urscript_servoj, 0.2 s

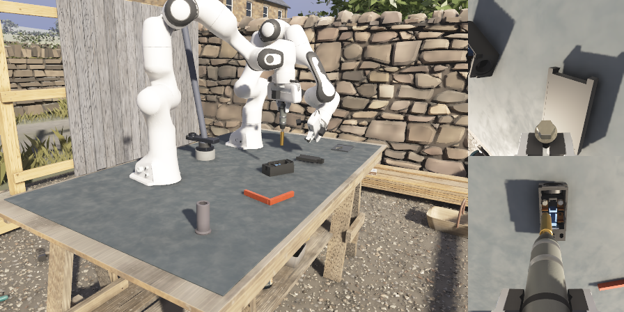R joints 20 -2 28 128 1 53 -14, 405 31 284, 1 0 -100, 88 -47 1, 31. L joints 8 9 -11 147 53 54 -43, 435 289 107, -19 -64 -75, -13 77 -62, 5. Camera 1057 -1378 490, -52 81 -27, 84 54 2
servoj([0.3558, -0.0277, 0.4900, 2.2306, 0.0138, 0.9337, -0.2402]) # right
rq_move(158) # right
servoj([0.1470, 0.1609, -0.1912, 2.5742, 0.9274, 0.9492, -0.7524]) # left
rq_move(240) # left

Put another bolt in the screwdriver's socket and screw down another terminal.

servoj([0.3560, -0.0369, 0.4897, 2.2293, 0.0184, 0.9426, -0.2426]) # right
rq_move(255) # right
servoj([0.1689, 0.1769, -0.1471, 2.5860, 1.0752, 1.0600, -0.5161]) # left
rq_move(255) # left
